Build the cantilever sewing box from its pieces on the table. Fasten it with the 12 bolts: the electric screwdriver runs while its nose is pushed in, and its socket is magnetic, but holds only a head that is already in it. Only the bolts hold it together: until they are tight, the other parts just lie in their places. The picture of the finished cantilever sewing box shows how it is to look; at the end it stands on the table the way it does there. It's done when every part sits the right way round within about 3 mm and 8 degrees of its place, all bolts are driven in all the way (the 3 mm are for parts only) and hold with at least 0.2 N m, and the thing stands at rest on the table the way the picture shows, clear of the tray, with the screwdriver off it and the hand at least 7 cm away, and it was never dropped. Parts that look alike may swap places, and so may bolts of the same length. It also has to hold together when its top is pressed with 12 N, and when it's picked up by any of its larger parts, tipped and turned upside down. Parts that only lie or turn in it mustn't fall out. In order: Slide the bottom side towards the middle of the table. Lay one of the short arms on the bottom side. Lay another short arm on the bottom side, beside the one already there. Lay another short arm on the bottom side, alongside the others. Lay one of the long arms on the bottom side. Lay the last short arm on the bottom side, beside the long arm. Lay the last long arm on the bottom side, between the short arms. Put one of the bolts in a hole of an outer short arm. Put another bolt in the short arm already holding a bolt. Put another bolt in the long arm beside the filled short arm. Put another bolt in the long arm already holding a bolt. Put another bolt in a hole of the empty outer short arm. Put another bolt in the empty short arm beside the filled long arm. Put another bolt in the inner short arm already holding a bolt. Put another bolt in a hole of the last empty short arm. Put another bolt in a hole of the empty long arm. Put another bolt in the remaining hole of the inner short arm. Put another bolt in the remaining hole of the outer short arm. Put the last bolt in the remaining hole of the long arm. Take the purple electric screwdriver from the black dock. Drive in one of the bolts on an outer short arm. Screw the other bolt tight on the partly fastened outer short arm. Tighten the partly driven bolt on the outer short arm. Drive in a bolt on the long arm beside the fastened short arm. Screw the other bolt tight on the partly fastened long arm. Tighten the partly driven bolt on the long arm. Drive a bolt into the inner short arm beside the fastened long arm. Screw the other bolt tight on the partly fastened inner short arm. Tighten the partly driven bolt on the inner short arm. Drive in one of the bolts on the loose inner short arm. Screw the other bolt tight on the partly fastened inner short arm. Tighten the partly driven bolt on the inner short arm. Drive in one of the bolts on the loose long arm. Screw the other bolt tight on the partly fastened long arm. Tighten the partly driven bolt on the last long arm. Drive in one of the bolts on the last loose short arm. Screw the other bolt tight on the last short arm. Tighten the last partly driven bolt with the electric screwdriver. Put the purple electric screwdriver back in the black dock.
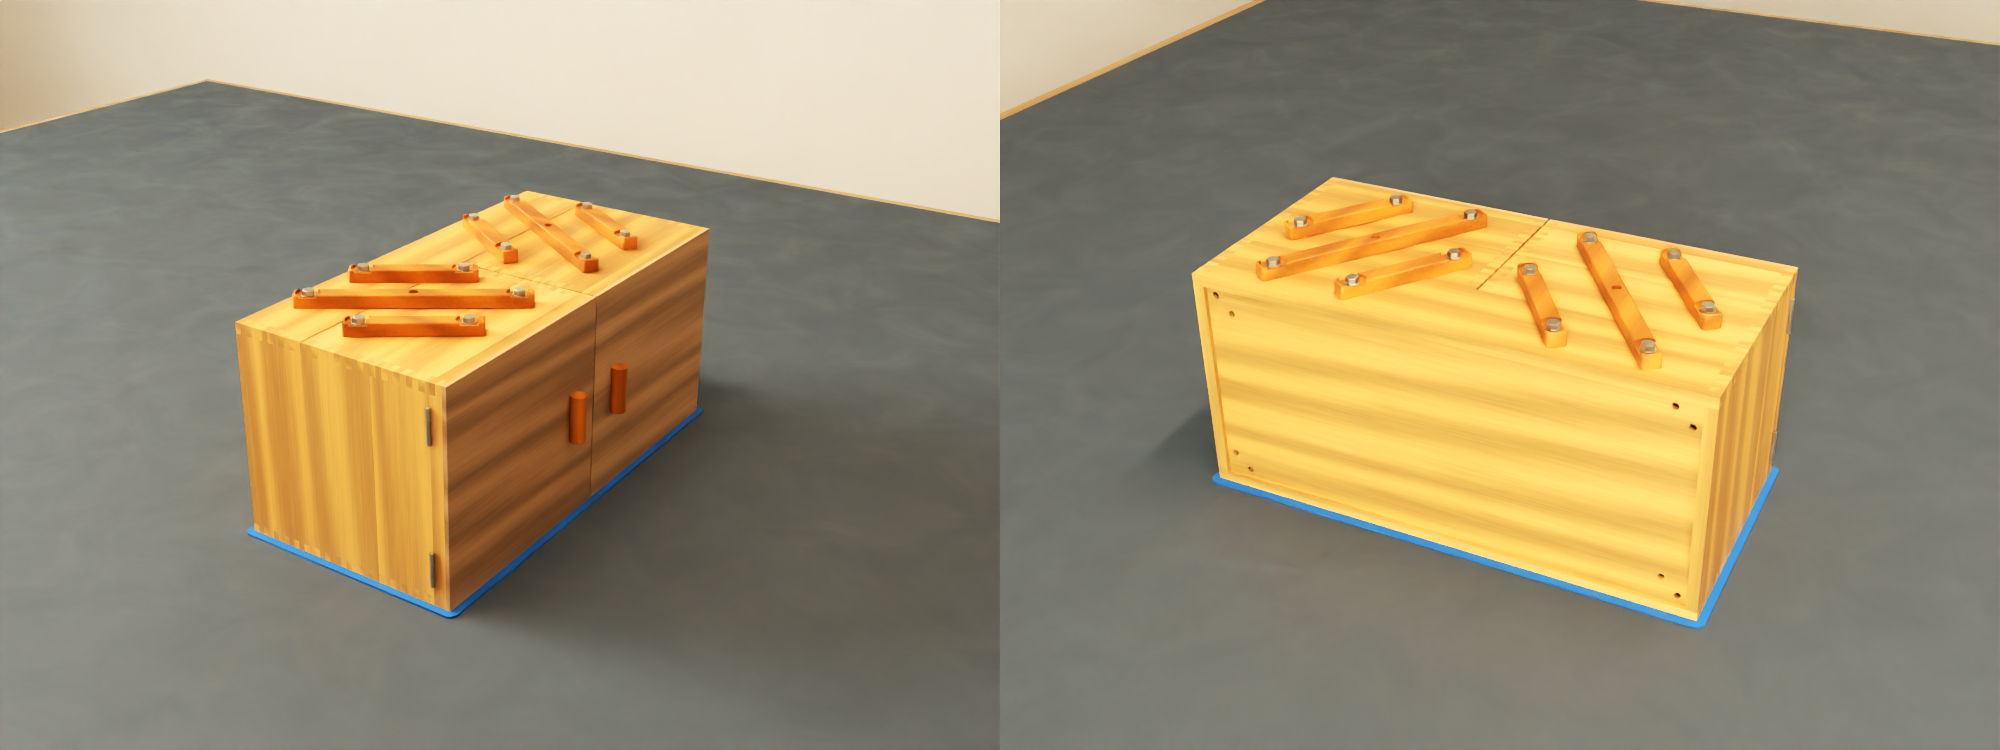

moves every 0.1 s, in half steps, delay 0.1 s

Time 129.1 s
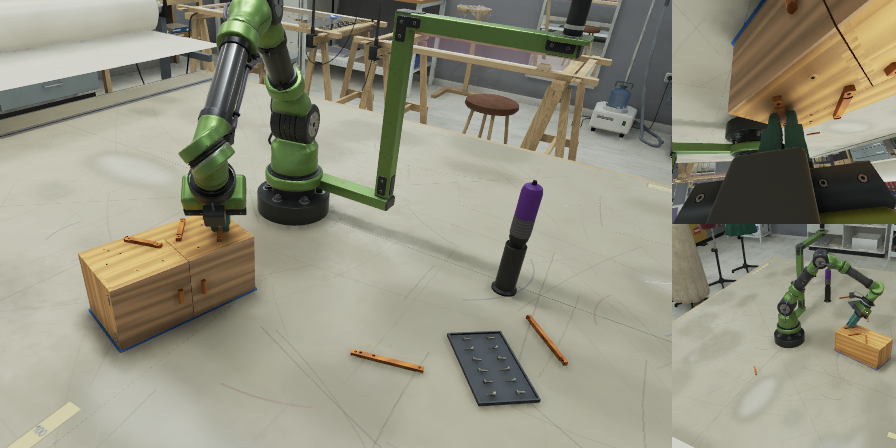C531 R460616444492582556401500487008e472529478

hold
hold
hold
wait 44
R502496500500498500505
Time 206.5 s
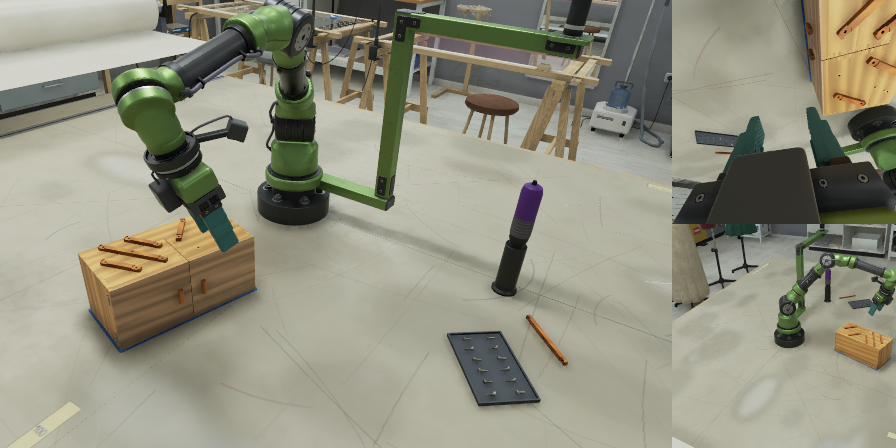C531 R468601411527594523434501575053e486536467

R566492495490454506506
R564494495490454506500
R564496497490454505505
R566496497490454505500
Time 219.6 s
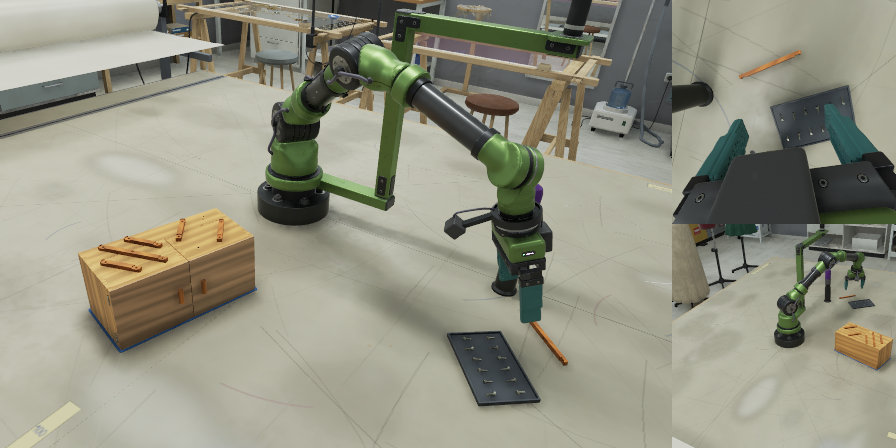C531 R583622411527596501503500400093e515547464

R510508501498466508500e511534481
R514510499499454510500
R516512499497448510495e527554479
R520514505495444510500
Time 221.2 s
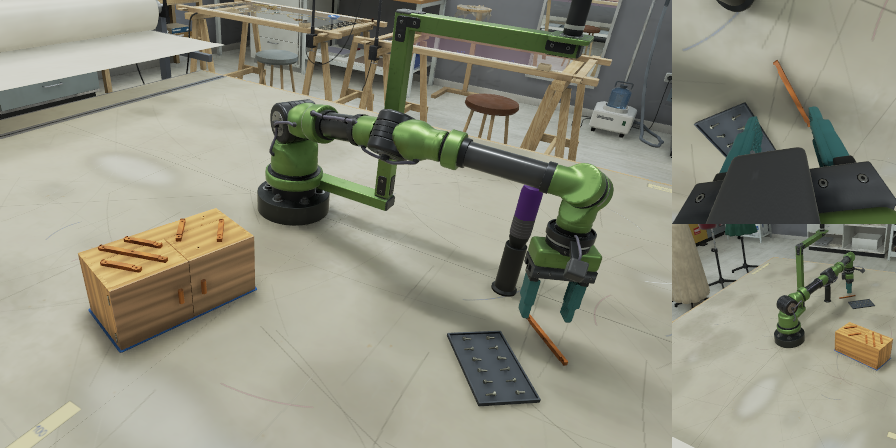C531 R598634415500600495600499496058e532576460

R512538505494468498495
R508534504496482498500
R504522502498494500495
hold
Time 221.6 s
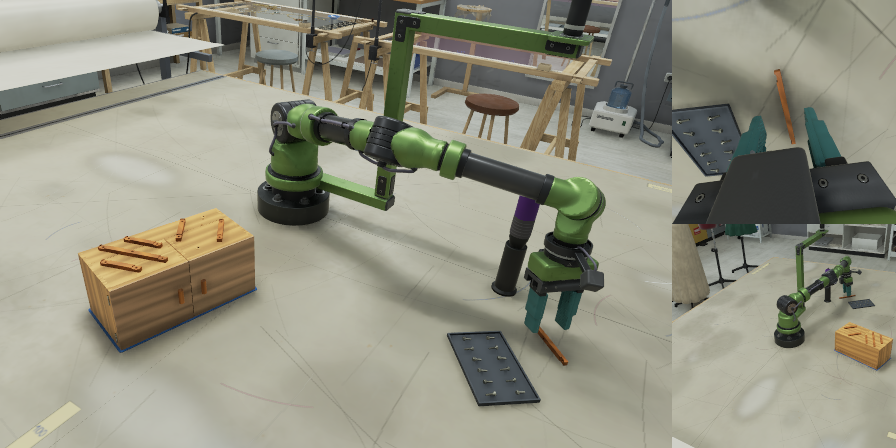C531 R601641417503599490598500522048e531579458

R500500500500500500495
hold
R500500500500500498495
R500500500
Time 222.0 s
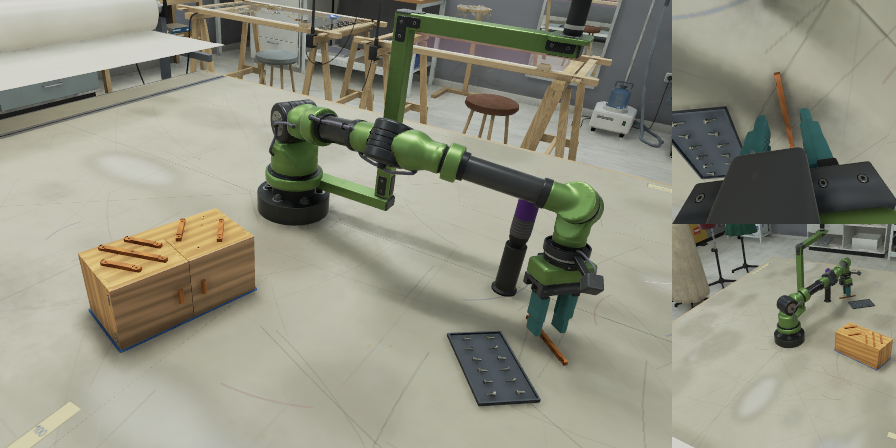C531 R601642417502599490598500522038e531579458

R500500500500500500495
hold
R500500500500500500496
hold
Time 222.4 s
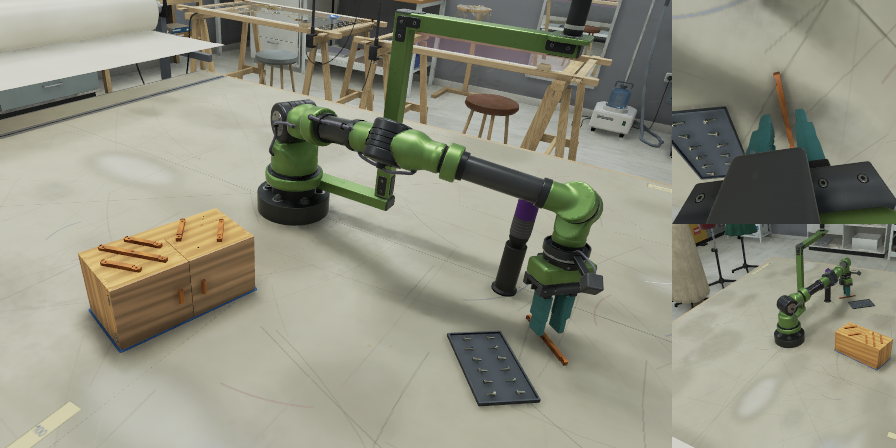C531 R601642417503599490598500522024e531579457

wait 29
R500500500500500500496
R502504500
R504510500
R504514502
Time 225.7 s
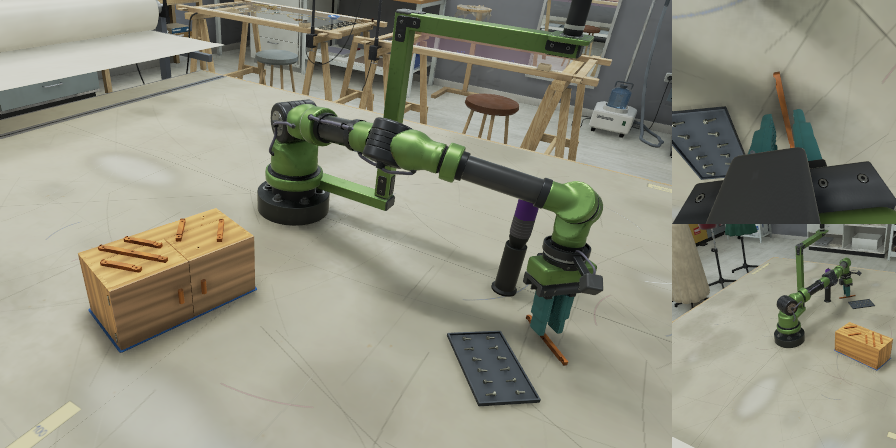C531 R601643417503599490598499522024e531579457

R500514500
R500512500
R500510500
R500510500
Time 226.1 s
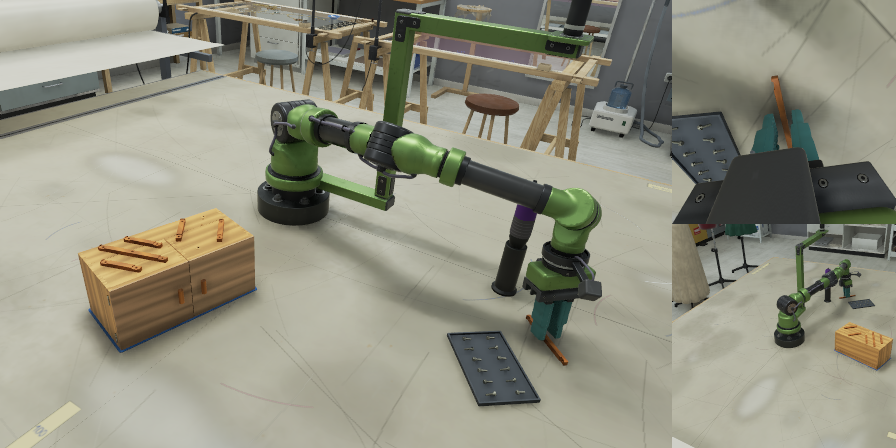C531 R602645417503599490598499522020e531581457

R500508500500500500503
R500506500
R500504502
hold
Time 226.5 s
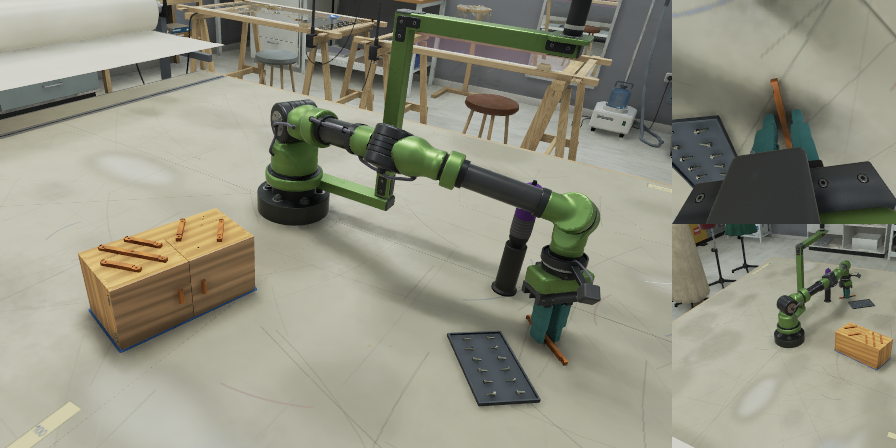C531 R602647417503599490598499522020e531581457

R500502502502500500503
R500502500502500502496
hold
hold
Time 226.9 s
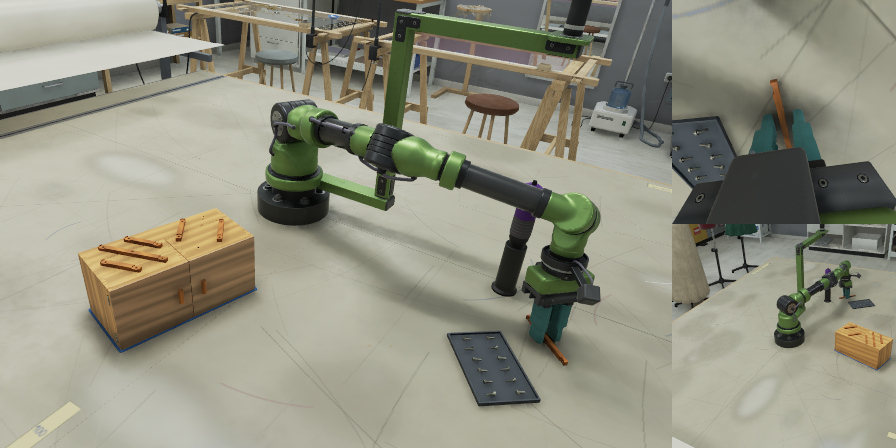C531 R602647417503599490598500522023e532582458

R500502500498500498496
hold
R500502500500500500496
hold
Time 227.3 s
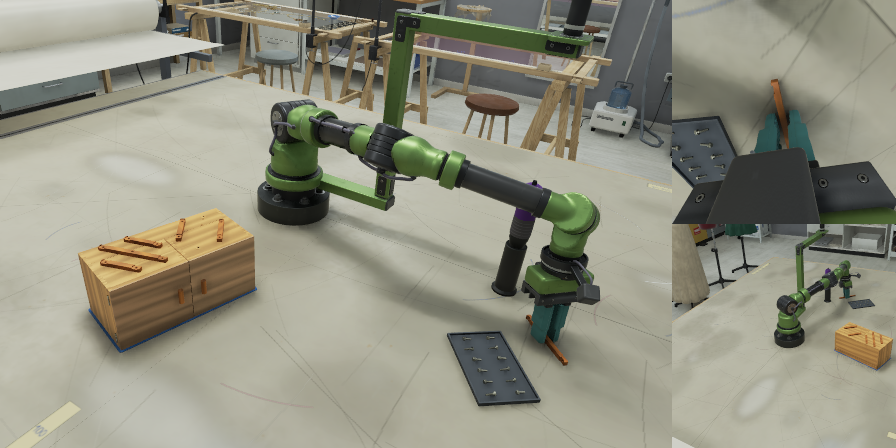C531 R602647417503599490598500522015e531581457

R502502502500500500497
hold
R500502502500500500497
R500502500
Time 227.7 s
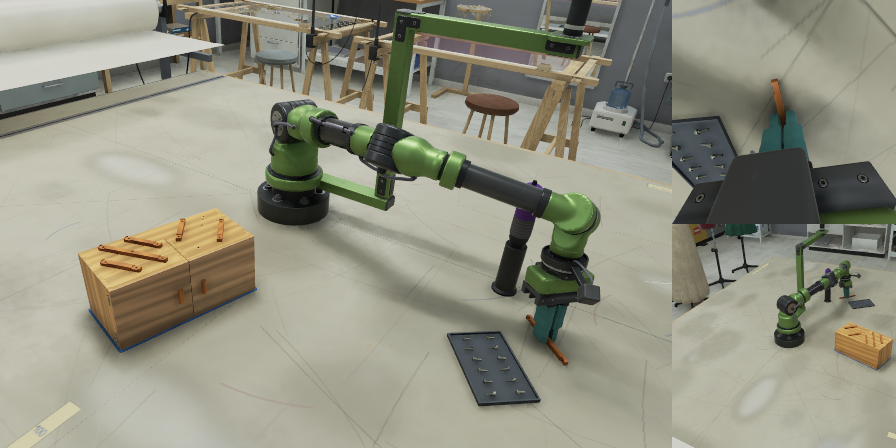C531 R602647417503599490598500522007e532581458

hold
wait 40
R500498500
R498482500500502500500
R492464500500506500500
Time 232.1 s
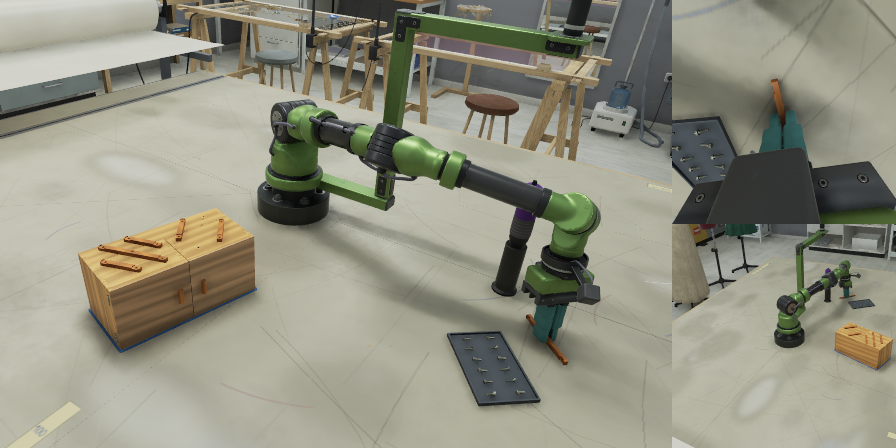C531 R602647417502599490598500522006e532581458

R476452501500516500500
R460452502500528500500
R448468507500538500500e443462477
R440486509500544500500
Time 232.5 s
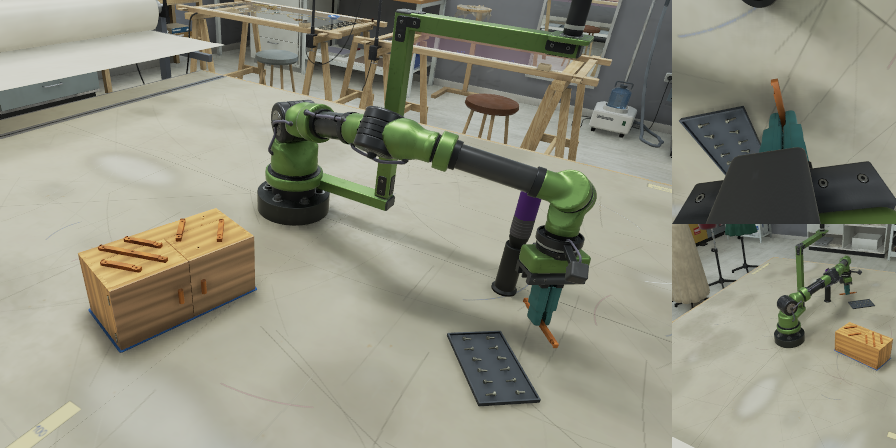C531 R596637417501599489600500507006e526574456

R436496509500548500500
R434498507502548500500
R434498507502546500500
R434496509500546500500e443482489
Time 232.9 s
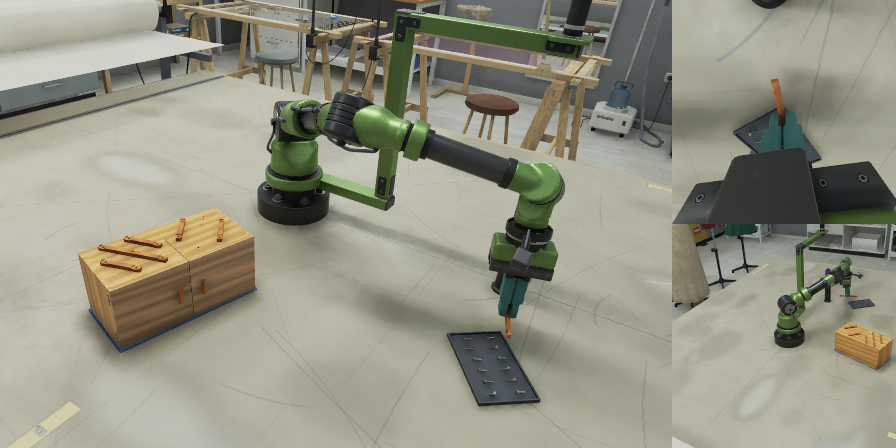C531 R582636419498599490596499473006e513568451

R436498511500548502500
R438498509500548502500
R438500507502548500500
R438500505502548500500
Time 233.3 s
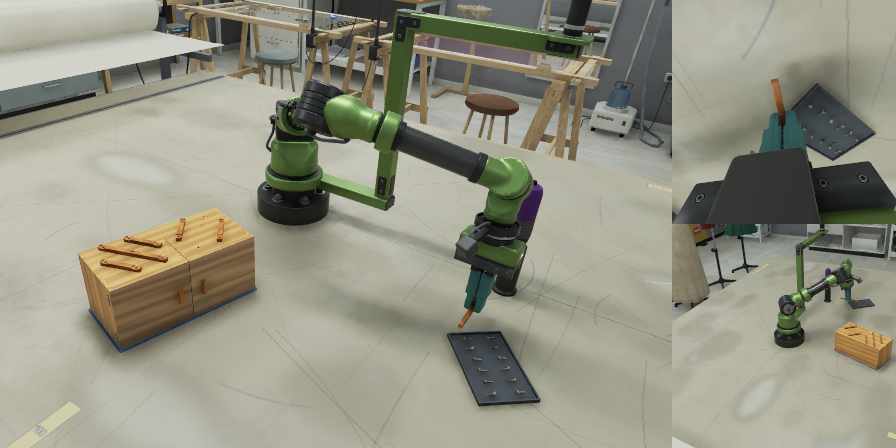C531 R569636421494599491581500441006e501563450

R440498503500550500500e452492498
R442498501500550500500
R444500497502552500500
R446500495502552502500
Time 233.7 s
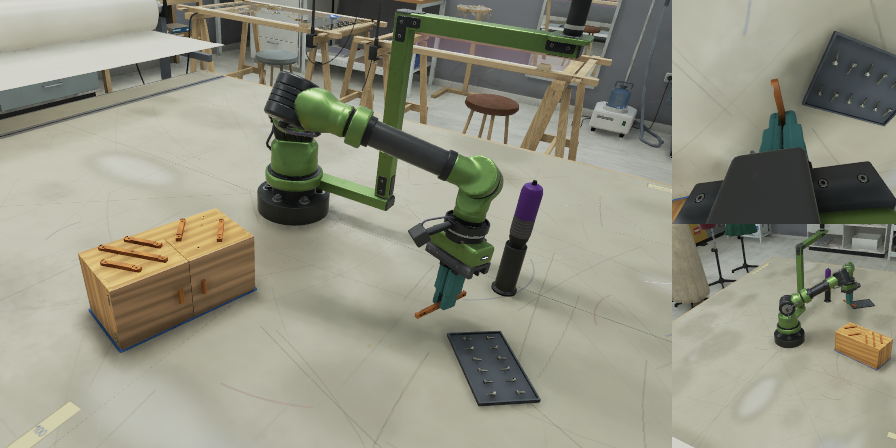C531 R556636422492600494554499416006e490561449

R448498495500552502500
R448496495500552500500e460496504
R448498493500554500500
R449500491500554500500
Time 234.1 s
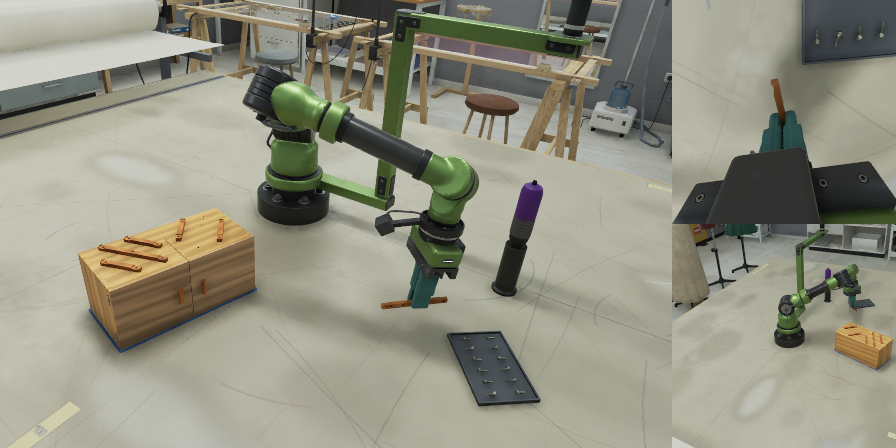C531 R544635420490600498518500402006e482559450

R451498488500554500500
R451498488502556502500e466502504
R451498486502556502500
R453498484500556500500
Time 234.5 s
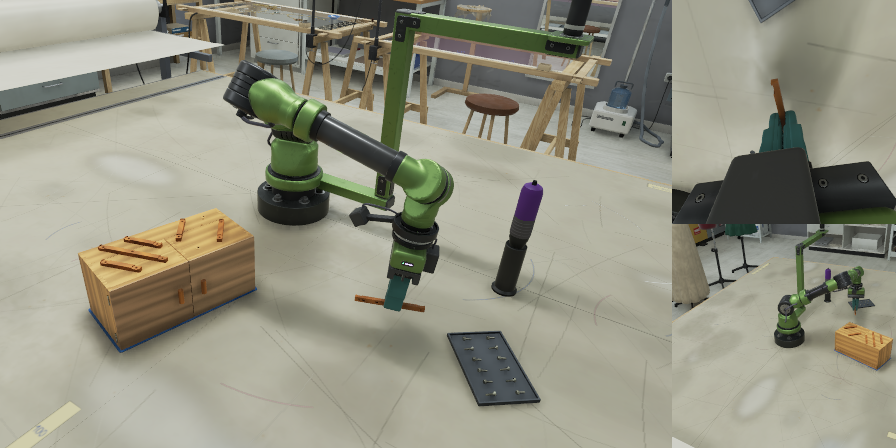C531 R534635418490599503477501403006e474558451

R453502484500556500500
R455510484500554500500e468508504
R459526486500550500500
R465542490500542500500
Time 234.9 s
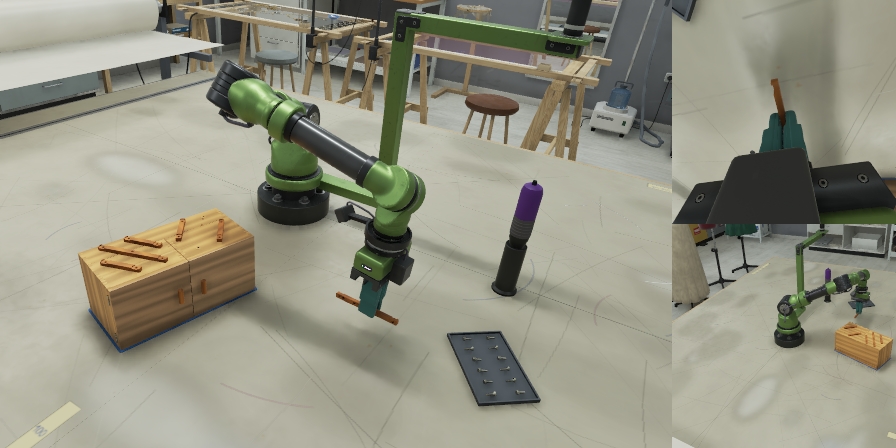C531 R524636415492599507440501420006e467559453

R480546493500524502500
R490538497500510500500
R498522500
hold
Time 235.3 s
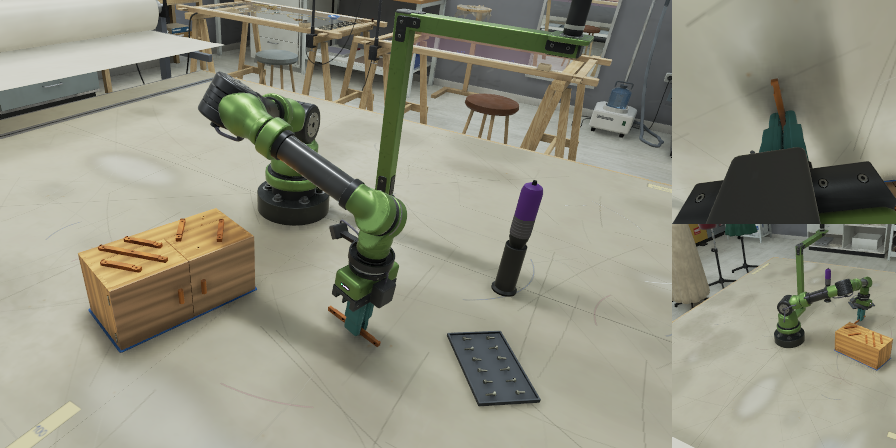C531 R520645413493599508428501431006e464564452

hold
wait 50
R500502500
R500504500
R500506500
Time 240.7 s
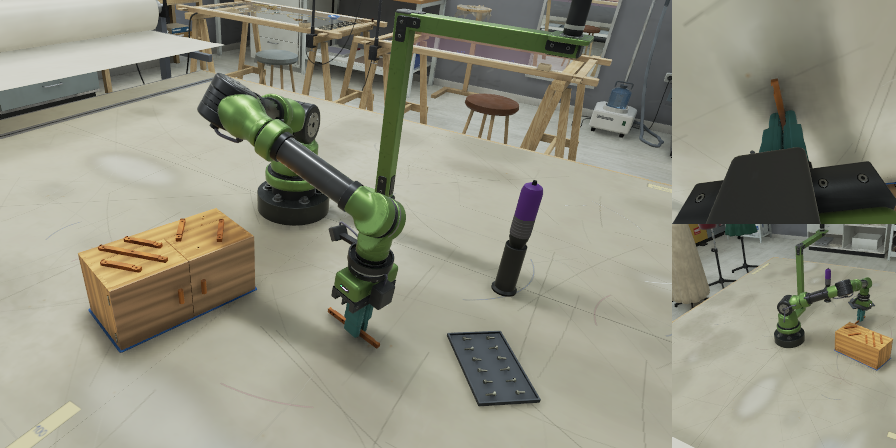C531 R520645414493599508428501431006e464564451

R500506500e498508498
R500504500
R500504500
R498504498
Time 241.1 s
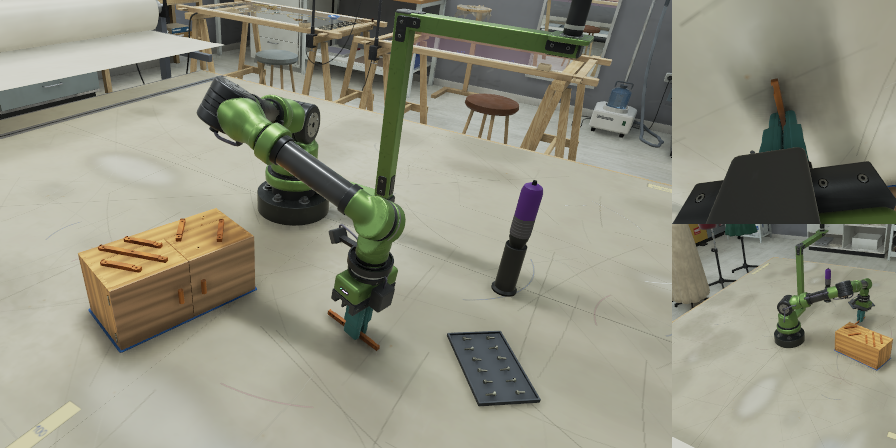C531 R520646414493599508428501431006e463565451

R498504498
R498504500
R500504500500500500520
hold
hold
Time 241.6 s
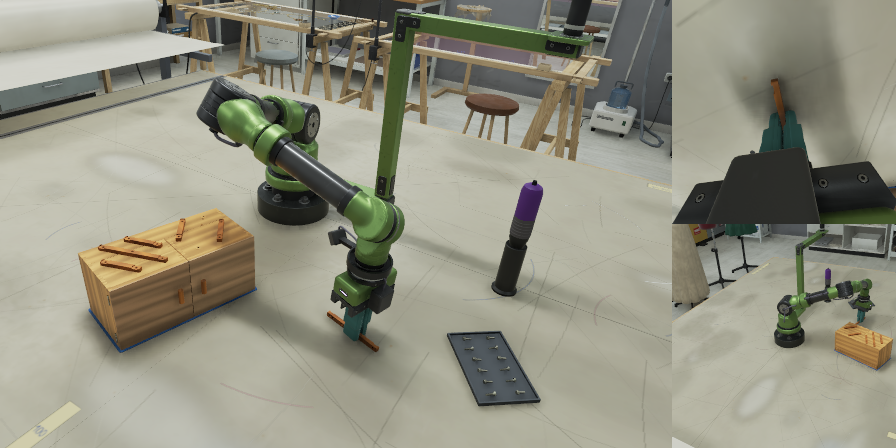C531 R520647413493599508428501431006e463566451

hold
hold
hold
hold
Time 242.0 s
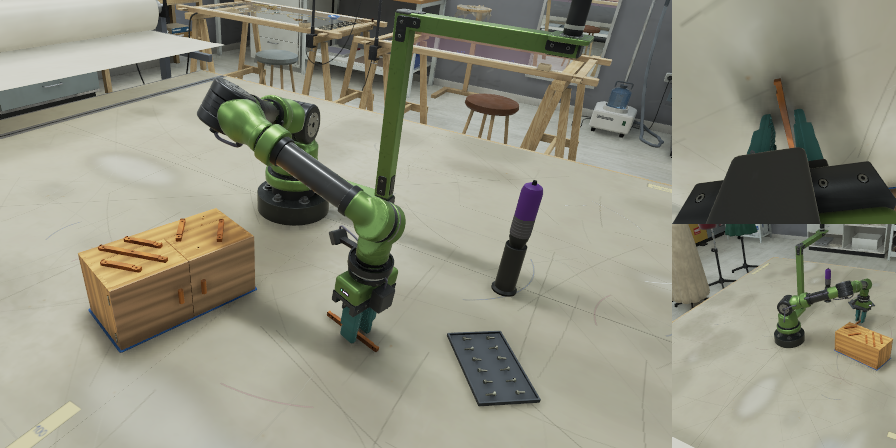C531 R521647414494599508428501430025e463566451

R496504498
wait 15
R496500498500502502500
R496486498498506500500
R500470500496514498500
R500464498494530494500e481486513
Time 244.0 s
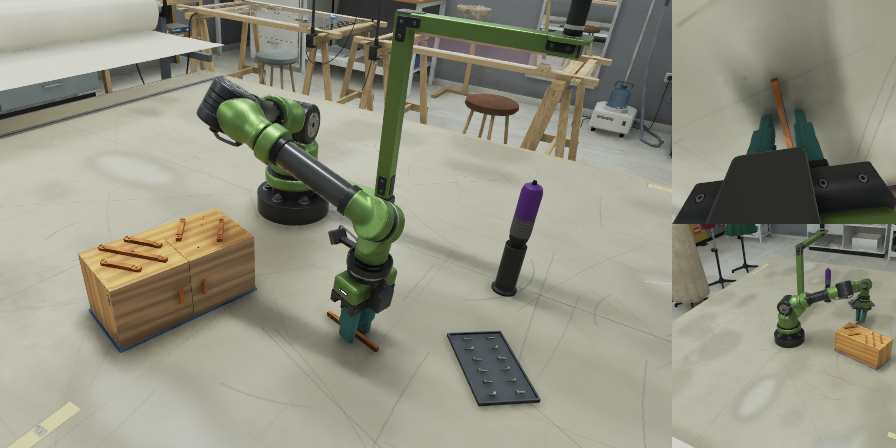C531 R520646413494600507427500432026e463565451

R498468496490546493500
R496478496488554493500
R496486494486558493500e473492515
R494492494484560495500
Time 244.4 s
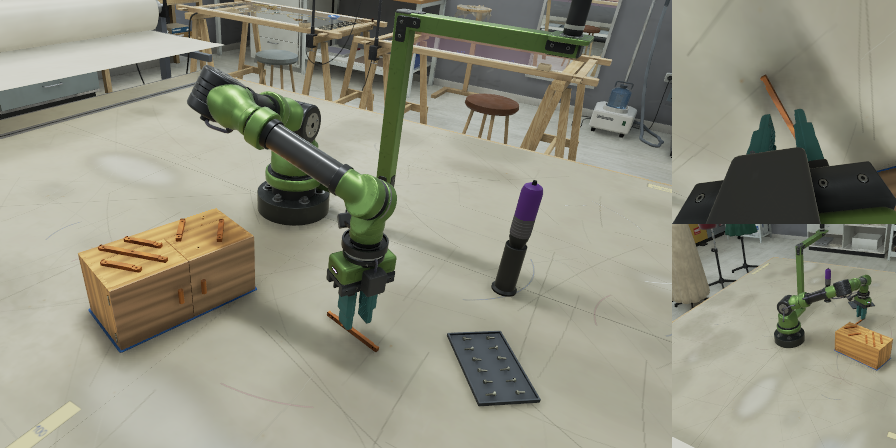C531 R520639413499600501410500456026e458562455

R492494496484560497500
R492496498484560499500e489490511
R492496498482560499500
R494494500482560501500
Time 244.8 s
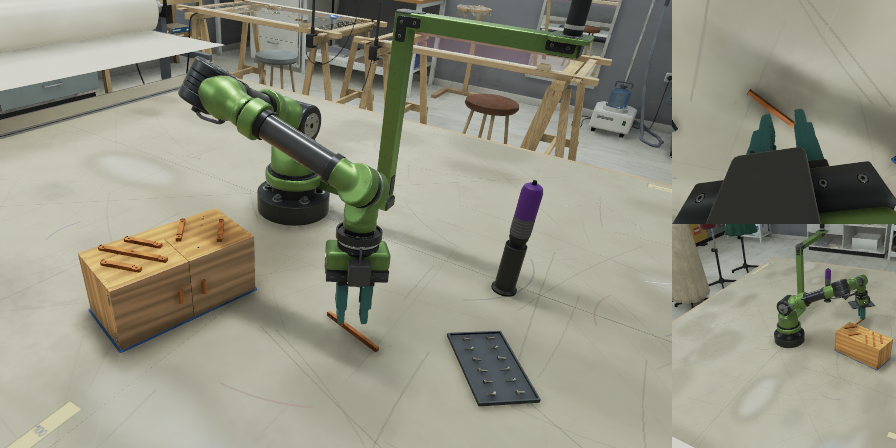C531 R518638412500599489400500499026e455559457

R494494500484560505500e516482503
R496496500484562507500
R496496500484562507500
R496496502484560509500
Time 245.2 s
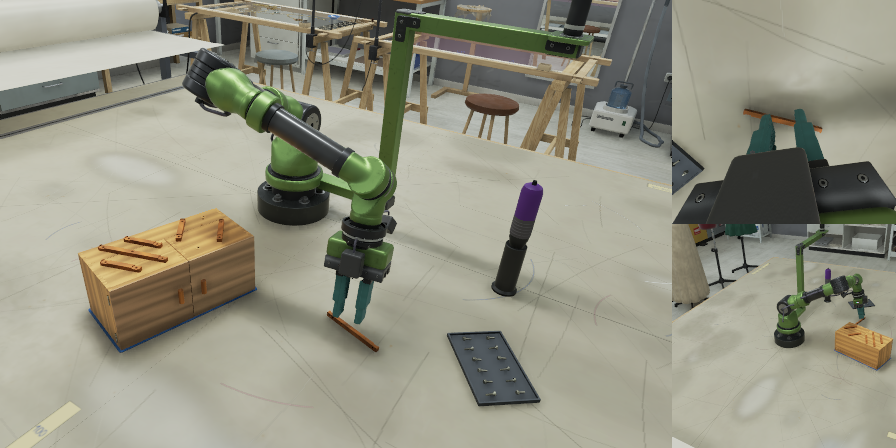C531 R517637412490597479409500542026e458556458

R496496502487560511500e542492490
R496496504489560513500
R496496506491560512500
R498494506491560514500
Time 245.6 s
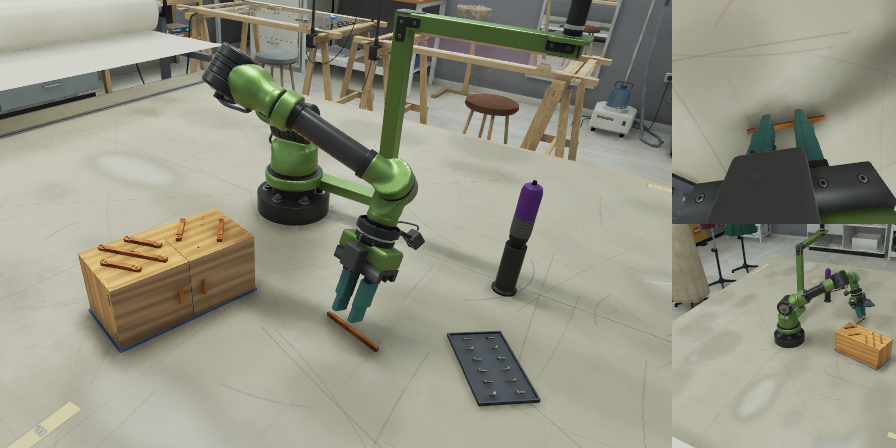C531 R516636413472594478437500577026e467553456

R498496506493560516500e553508483
R500498506495560516500
R500498506497560516500
R502496506497560518500
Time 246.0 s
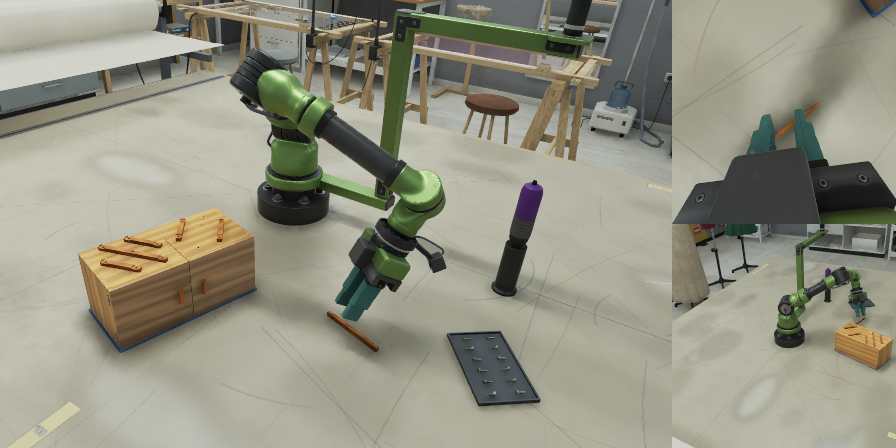C531 R516636414454588490477499597026e478555453

R502496506499558518500
R502496506503558516500
R502496504505560516500e545534486
R504498504505560516500
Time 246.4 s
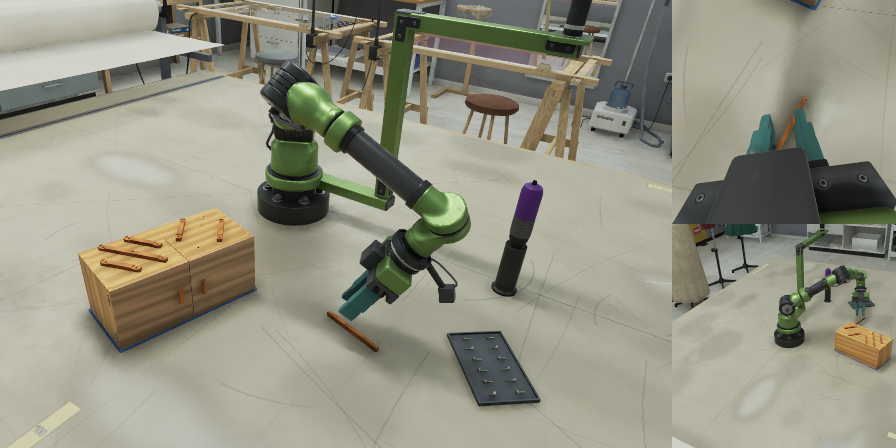C531 R516635415444582512521500598026e490558450

R504502504507558516503
R504512504509556514500
R502522502509548512500
R500530500506530508497
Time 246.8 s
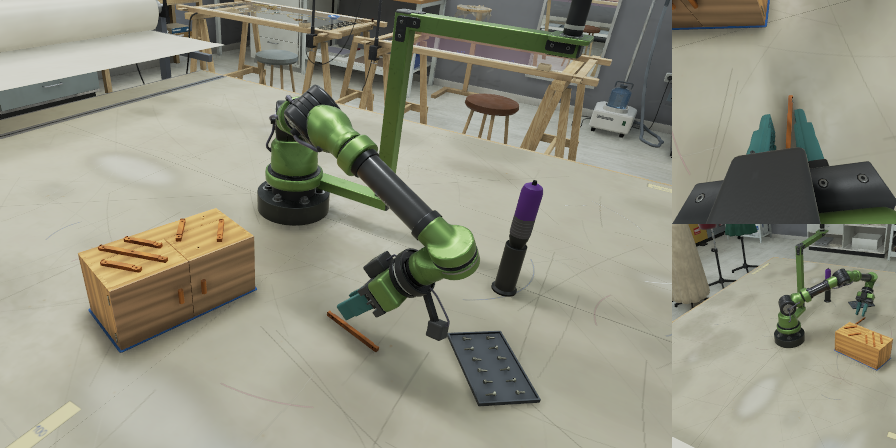C531 R517635416447574541561499580027e499567448

R498530500502514504500
R498518500
R500506498500502500500
hold
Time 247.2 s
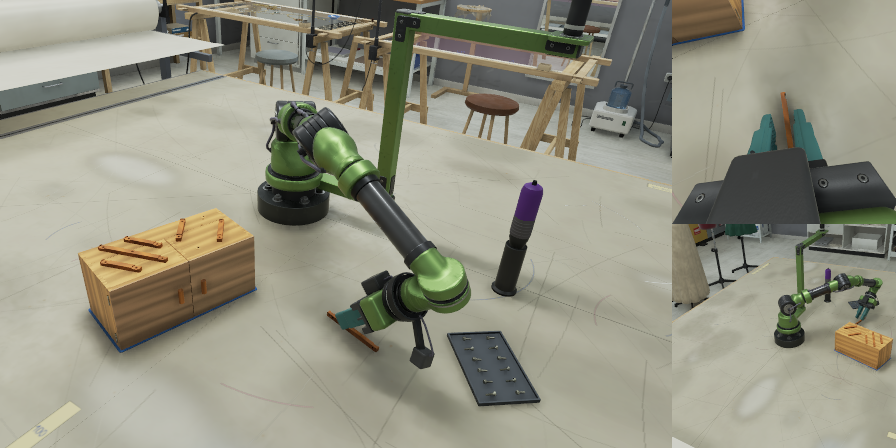C531 R517641416451571551572500570024e502574446

R500500500
hold
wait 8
R500502500500500500496
R502508500
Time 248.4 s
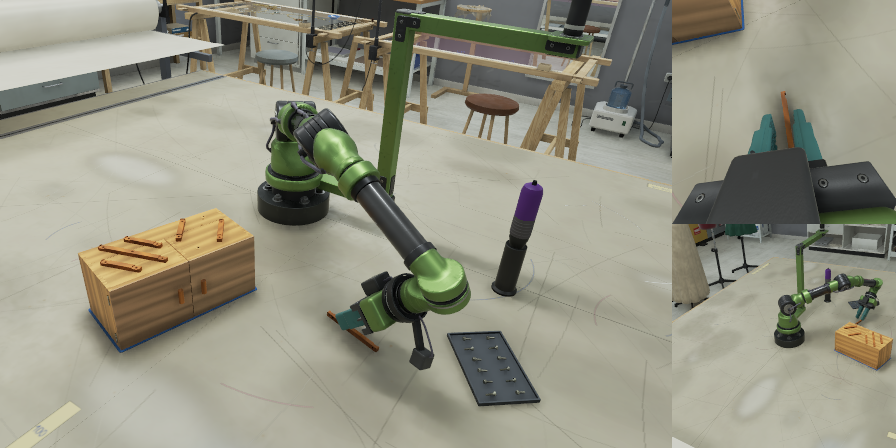C531 R517641416451571551572500569024e502574446

R502512500500502500500
R502514502
R502512502
R500512502
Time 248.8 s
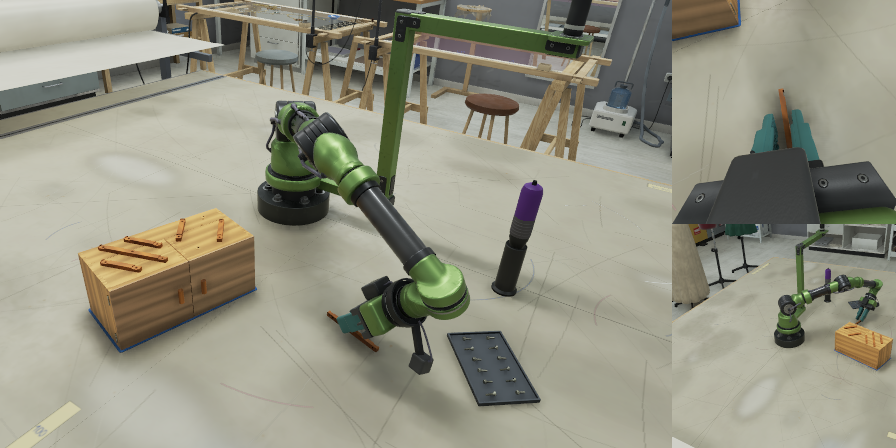C531 R517643416452571551573500569020e503576446

R500510500
R500506500
R500504500500500500503
R500504500
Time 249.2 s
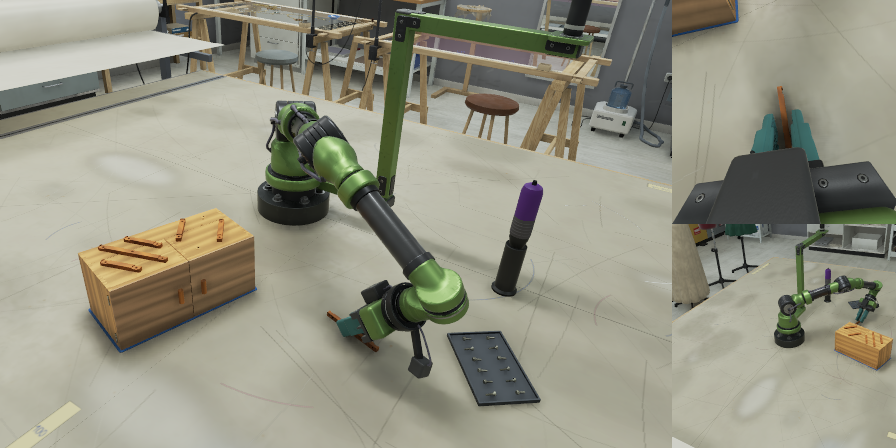C531 R517645416452571551573500569020e502577445

R500504500
R500504500500500500496
hold
R498504500500498500496
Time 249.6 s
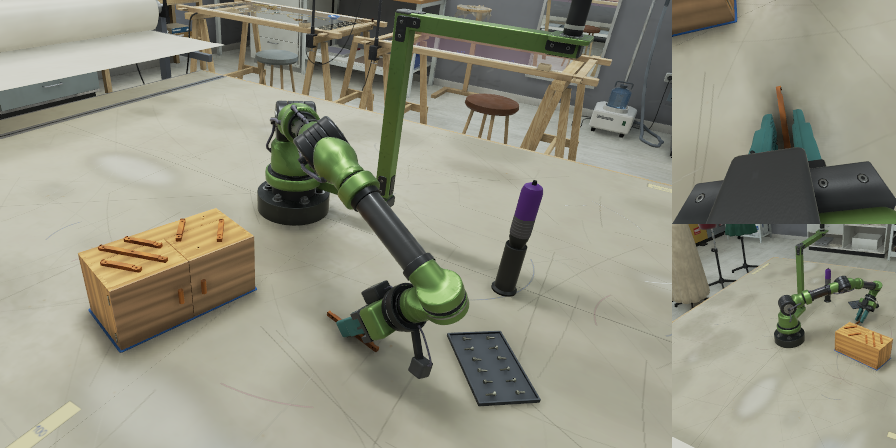C531 R518645416452571552573500569023e503577445

hold
R500504500500500498496
hold
R500504502500500500496
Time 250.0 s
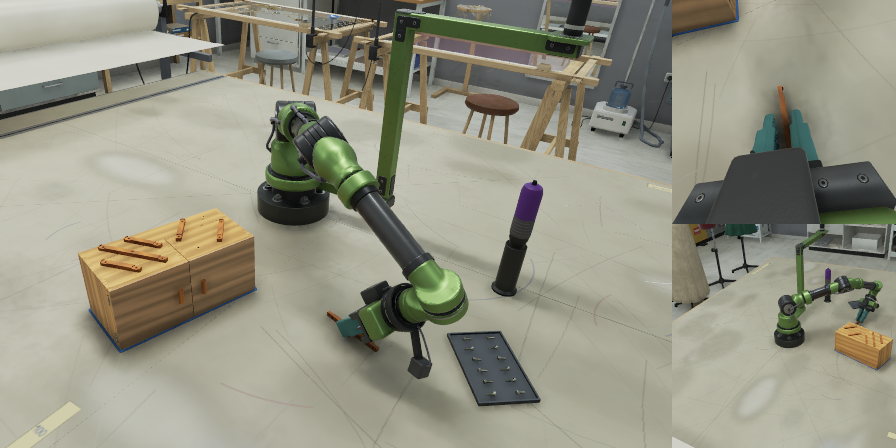C531 R517645416452571551573500569019e502577445

hold
R502504502500500500497
hold
R500504502500500498497
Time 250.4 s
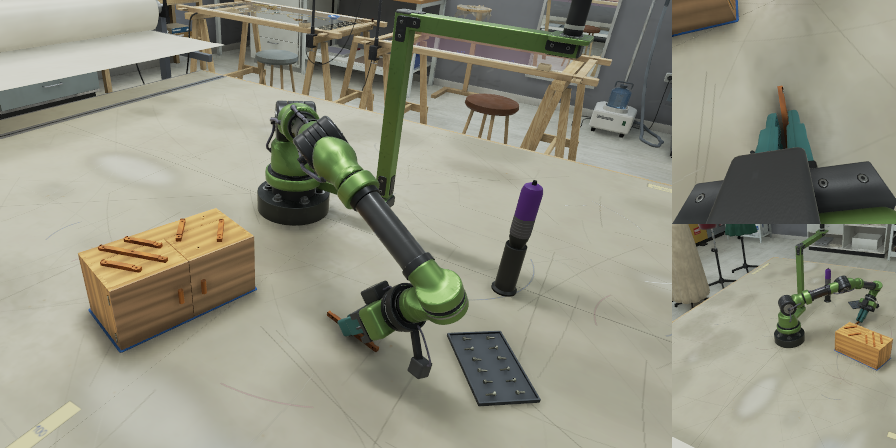C531 R517645416451571551573501569014e502577445

hold
hold
R502504502502500500497
hold
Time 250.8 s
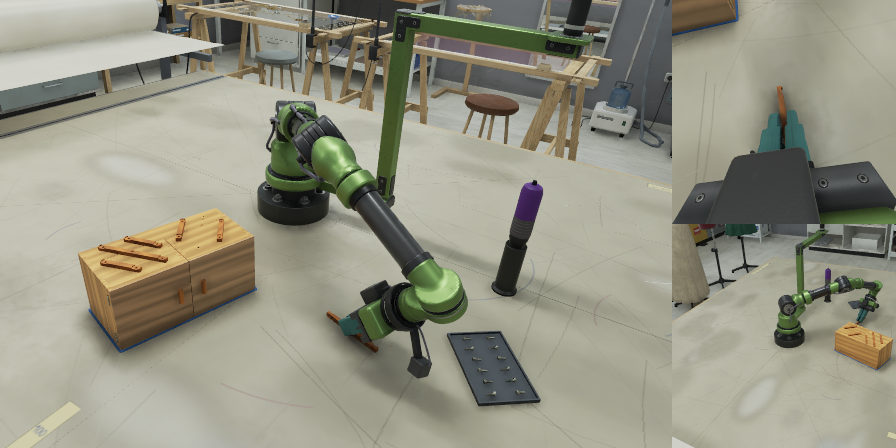C531 R517645416452571551573500569006e502577445

hold
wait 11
R500494500498498498500
R496478500494498494500e472478499
R490466497485498485500
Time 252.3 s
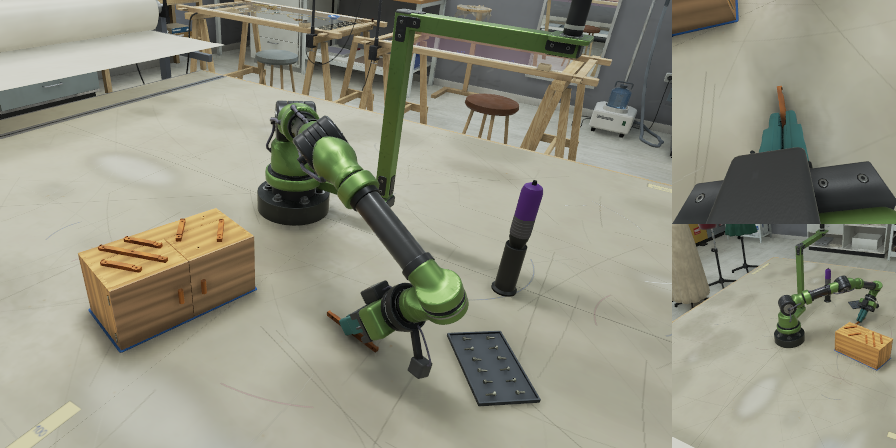C531 R517645416451571551572500569006e502577445

R484466497475496473500
R482470497464494464500
R480478497460494460500e357454529
R480482497460494458500
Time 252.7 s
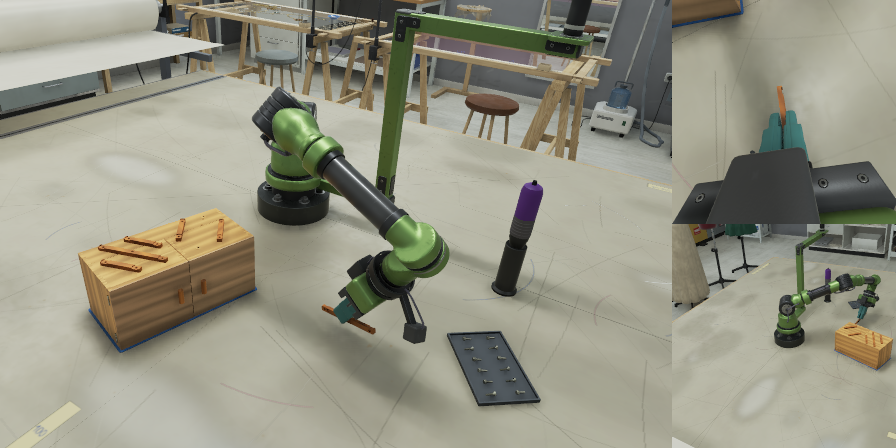C531 R514638416464586536570500572006e482565447

R480484497460494456500
R482484495462494454500e369504555
R484484493462494454500
R482486493462494456500e381536564
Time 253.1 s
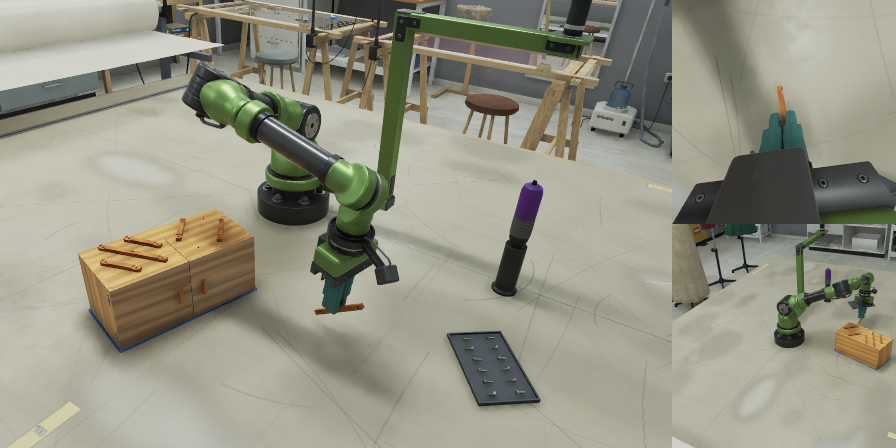C531 R510634415493600506566500575006e453562457

R482486493462494456500
R482484493464494454500
R482484493464492454500e406584581
R484492493466492454500
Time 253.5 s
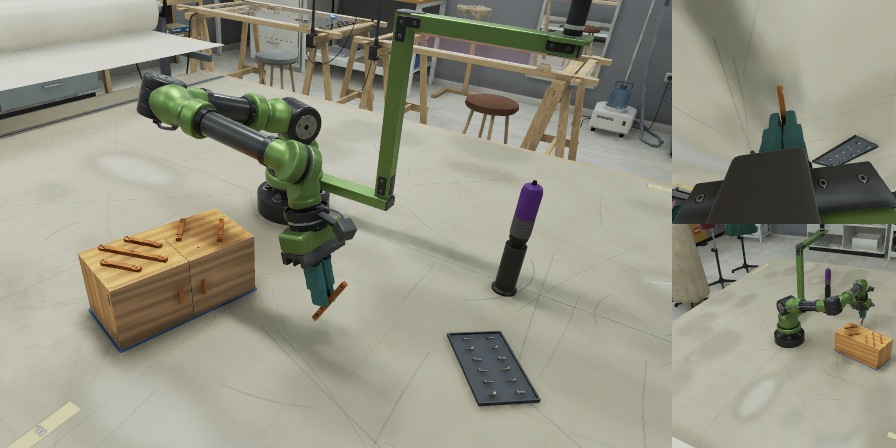C531 R506631413527594479563500578006e429571472

R486504495466494454500
R490516497474496465500
R496526498485498481500
R500524500496498492500
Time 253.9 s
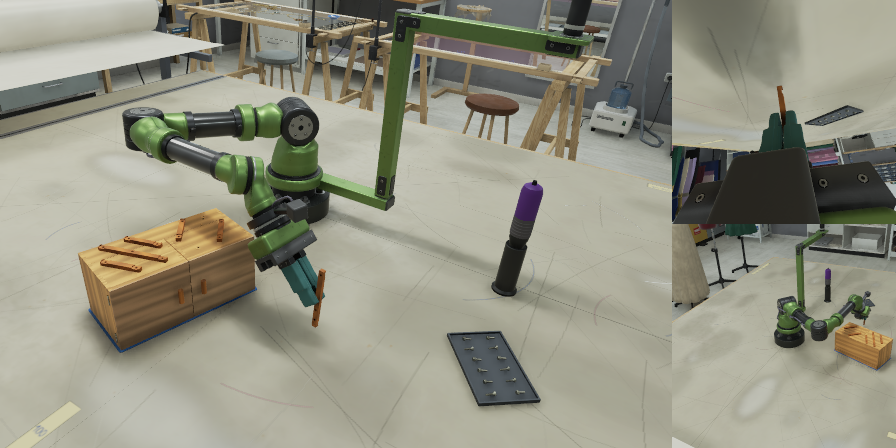C531 R503631412554574460559500580006e415593488

hold
R500504500500500500500
hold
R500500500
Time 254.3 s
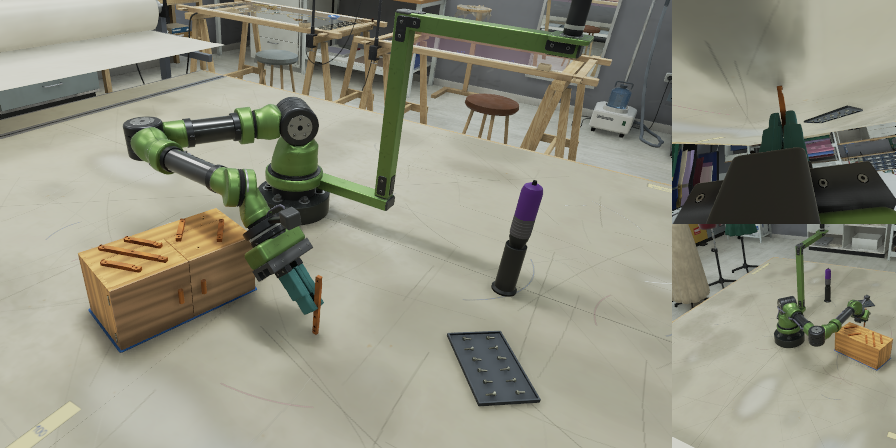C531 R503634412557571459559500581006e415597490

hold
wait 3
R498504500
R498506500
R500506500
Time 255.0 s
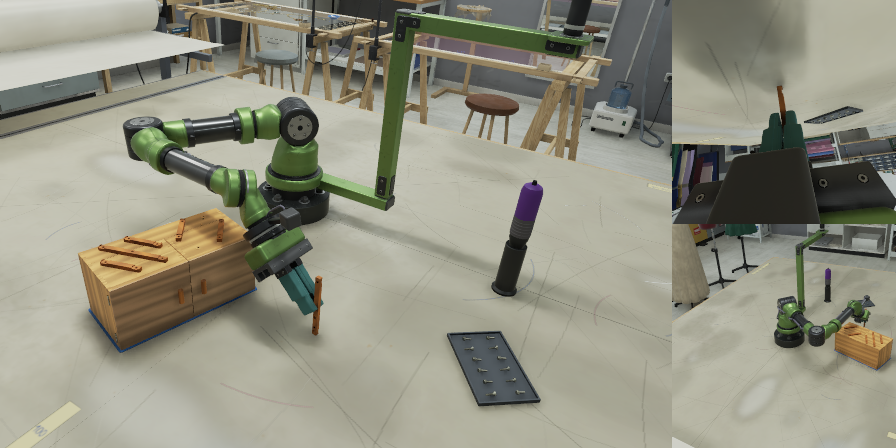C531 R503635412557571459559500581006e415597490

R500504500
hold
R500502500
hold
R500504500
R500506500
R500506500500500500520
